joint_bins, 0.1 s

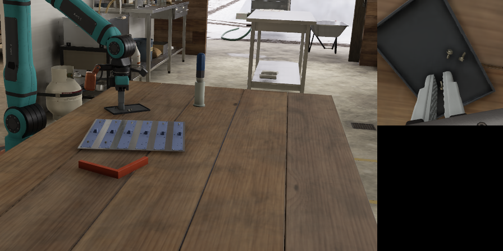R joints 29 -5 125 0 60 141, 490 -238 15, 0 0 -100, 17 -99 0, 10. Base. Camera 667 -2103 502, 4 96 -29, 100 -3 3

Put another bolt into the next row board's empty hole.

129 127 129 128 128 127 24 128 128 128
